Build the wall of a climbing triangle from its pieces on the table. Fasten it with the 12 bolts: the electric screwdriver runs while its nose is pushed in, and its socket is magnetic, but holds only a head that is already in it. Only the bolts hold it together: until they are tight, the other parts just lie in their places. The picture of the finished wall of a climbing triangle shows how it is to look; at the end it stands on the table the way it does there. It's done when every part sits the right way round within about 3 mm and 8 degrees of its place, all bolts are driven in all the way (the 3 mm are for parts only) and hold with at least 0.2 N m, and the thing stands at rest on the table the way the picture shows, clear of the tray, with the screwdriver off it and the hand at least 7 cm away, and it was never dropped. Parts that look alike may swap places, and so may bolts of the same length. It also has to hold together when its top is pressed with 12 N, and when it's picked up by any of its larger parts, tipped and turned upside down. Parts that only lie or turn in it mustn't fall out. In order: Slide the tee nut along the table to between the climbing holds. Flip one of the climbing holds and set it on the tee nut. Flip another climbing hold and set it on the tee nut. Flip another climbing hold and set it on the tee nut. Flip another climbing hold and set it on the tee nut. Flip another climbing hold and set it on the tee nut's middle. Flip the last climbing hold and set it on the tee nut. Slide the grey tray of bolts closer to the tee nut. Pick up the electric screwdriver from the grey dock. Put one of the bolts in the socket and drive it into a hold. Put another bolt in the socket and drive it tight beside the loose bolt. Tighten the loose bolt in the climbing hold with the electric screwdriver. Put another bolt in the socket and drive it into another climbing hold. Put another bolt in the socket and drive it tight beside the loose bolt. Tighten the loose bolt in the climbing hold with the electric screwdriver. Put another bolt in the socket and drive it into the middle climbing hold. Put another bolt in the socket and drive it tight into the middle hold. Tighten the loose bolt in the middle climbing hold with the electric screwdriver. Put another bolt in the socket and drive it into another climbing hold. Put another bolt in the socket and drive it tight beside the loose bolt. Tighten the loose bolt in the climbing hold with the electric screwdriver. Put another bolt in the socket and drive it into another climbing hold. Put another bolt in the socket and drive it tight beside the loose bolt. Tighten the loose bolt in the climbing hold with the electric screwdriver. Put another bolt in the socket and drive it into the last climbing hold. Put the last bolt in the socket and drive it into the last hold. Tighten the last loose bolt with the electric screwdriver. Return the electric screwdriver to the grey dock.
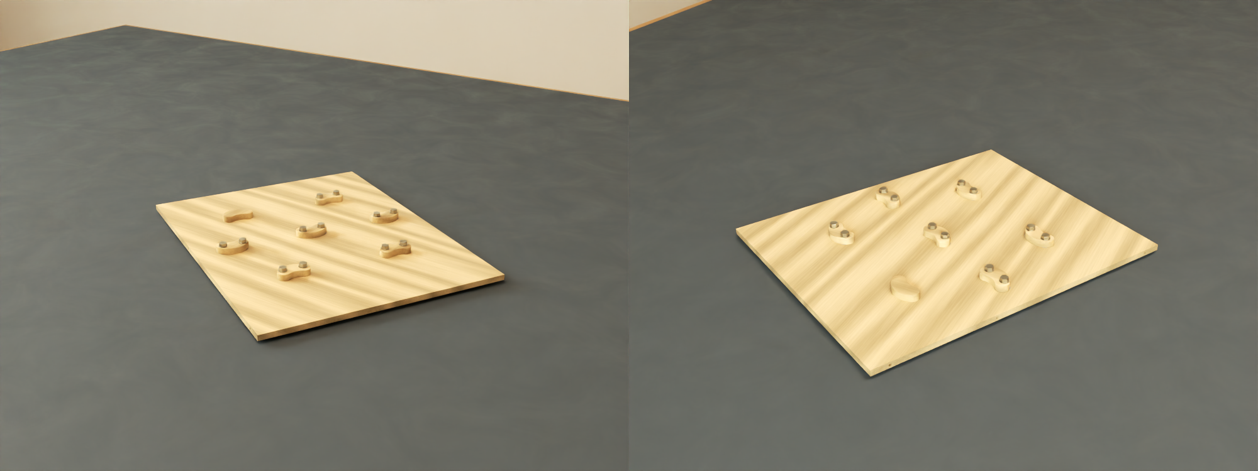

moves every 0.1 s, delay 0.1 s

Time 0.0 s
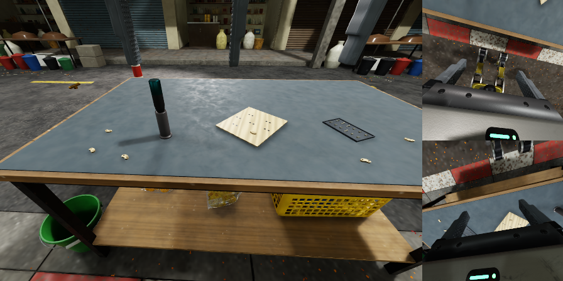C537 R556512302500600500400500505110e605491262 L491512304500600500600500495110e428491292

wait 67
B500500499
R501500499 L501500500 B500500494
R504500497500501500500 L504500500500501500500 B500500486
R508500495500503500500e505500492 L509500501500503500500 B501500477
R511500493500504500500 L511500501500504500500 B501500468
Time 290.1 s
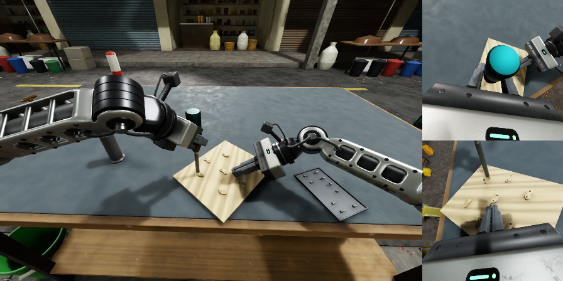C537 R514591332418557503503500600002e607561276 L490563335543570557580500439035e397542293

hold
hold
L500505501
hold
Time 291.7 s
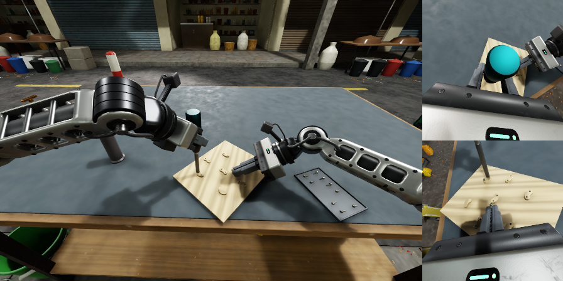C537 R514591332418557503503500600002e607561276 L490563336543570557580500440035e397543293

hold
hold
hold
hold
hold
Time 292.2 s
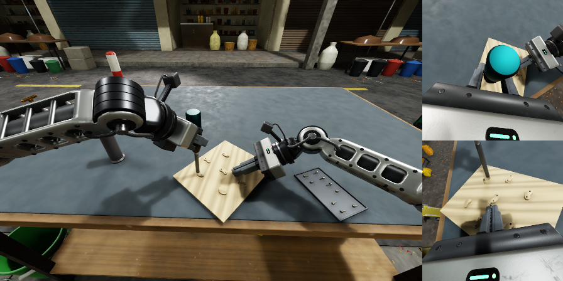C537 R514591332418557503503500600002e607561276 L490563336543570557580500440035e397543293

L501502500
L501496500
L502492499
L504491496
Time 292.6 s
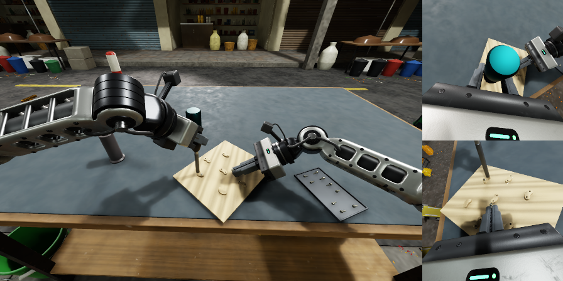C537 R514591332418557503503500600002e607561276 L490563336543570557580500440035e397542293

R501504500 L507490493
L507497493
L506501495
L503504497
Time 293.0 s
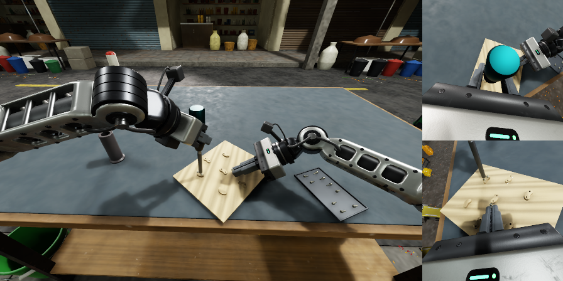C537 R514591332418557503503500600002e607561276 L492560333543571556580500439035e399541295

L501505499
L500505500
L500505500
L500507500
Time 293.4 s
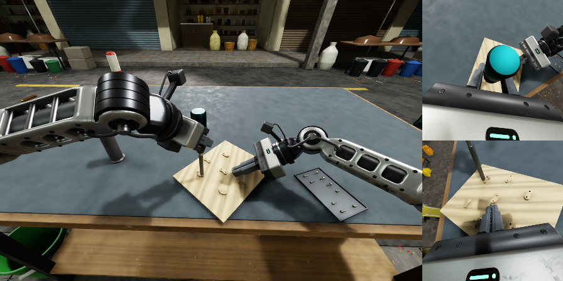C537 R514591332418557503504500600002e607561276 L493562332543570557579500439035e400541295

L500508500
hold
L500505501
L500504501
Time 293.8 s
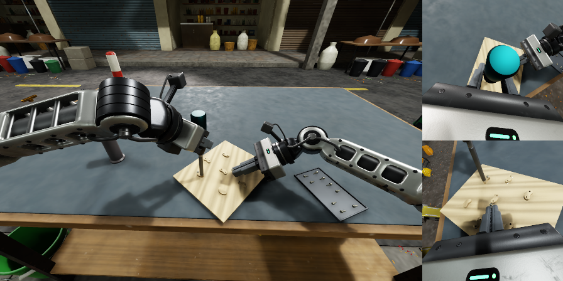C537 R514591332418557503504500600002e607561276 L493563332543570557580501439035e400542295

hold
hold
hold
L500505500
